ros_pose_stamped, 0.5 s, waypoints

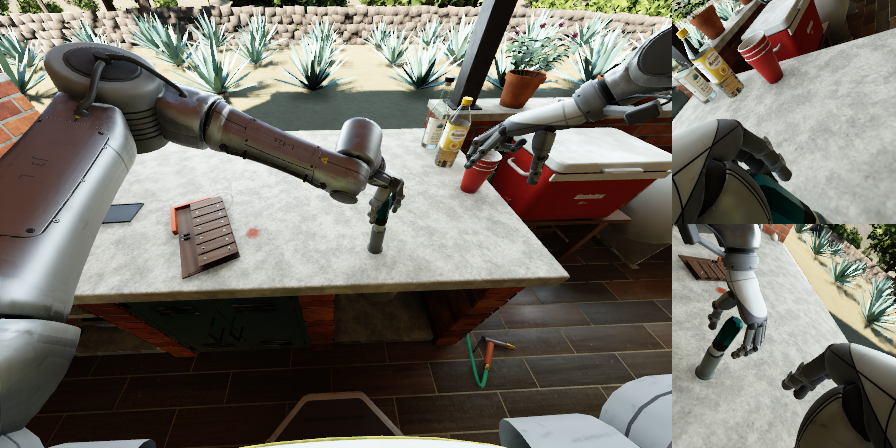R 539 -379 280, 0 0 -100, 64 77 0, 104, tips 9 -10 133, 26 112 135, 7 112 136, -11 43 71. L 559 -149 146, -8 3 -100, -66 75 7, 63, tips 12 -11 134, 25 -90 135, 6 -91 135, -11 -91 131. Base. Camera 136 -6 550, 69 -3 -72, -4 -100 0
right_pose: {position: {x: 0.5393, y: -0.3793, z: 0.2803}, orientation: {x: -0.342, y: -0.940, z: 0.000, w: 0.001}}
right_gripper: {position: 0.1037}
right_thumb: {thumb_x: 0.0088, thumb_y: -0.0098, thumb_z: 0.1331}
right_index: {index_x: 0.0258, index_y: 0.1123, index_z: 0.1349}
right_middle: {middle_x: 0.0071, middle_y: 0.1122, middle_z: 0.1357}
right_ring: {ring_x: -0.0111, ring_y: 0.0434, ring_z: 0.0711}
left_pose: {position: {x: 0.5589, y: -0.1488, z: 0.1460}, orientation: {x: 0.356, y: -0.934, z: -0.027, w: 0.031}}
left_gripper: {position: 0.0631}
left_thumb: {thumb_x: 0.0122, thumb_y: -0.0113, thumb_z: 0.1339}
left_index: {index_x: 0.0249, index_y: -0.0905, index_z: 0.1354}
left_middle: {middle_x: 0.0061, middle_y: -0.0907, middle_z: 0.1353}
left_ring: {ring_x: -0.0115, ring_y: -0.0913, ring_z: 0.1314}
base: {forward: 0.0000, left: 0.0000, turn_left: 0.000}

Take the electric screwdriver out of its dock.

right_pose: {position: {x: 0.5391, y: -0.3793, z: 0.2804}, orientation: {x: -0.342, y: -0.940, z: 0.001, w: 0.001}}
right_gripper: {position: 0.1032}
right_thumb: {thumb_x: 0.0092, thumb_y: -0.0098, thumb_z: 0.1337}
right_index: {index_x: 0.0260, index_y: 0.1124, index_z: 0.1346}
right_middle: {middle_x: 0.0071, middle_y: 0.1124, middle_z: 0.1356}
right_ring: {ring_x: -0.0111, ring_y: 0.0431, ring_z: 0.0703}
left_pose: {position: {x: 0.5561, y: -0.1474, z: 0.1267}, orientation: {x: 0.356, y: -0.934, z: -0.025, w: 0.030}}
left_gripper: {position: 0.0624}
left_thumb: {thumb_x: 0.0120, thumb_y: -0.0127, thumb_z: 0.1339}
left_index: {index_x: 0.0249, index_y: -0.0906, index_z: 0.1354}
left_middle: {middle_x: 0.0061, middle_y: -0.0909, middle_z: 0.1353}
left_ring: {ring_x: -0.0115, ring_y: -0.0914, ring_z: 0.1315}
base: {forward: 0.0000, left: 0.0001, turn_left: 0.000}
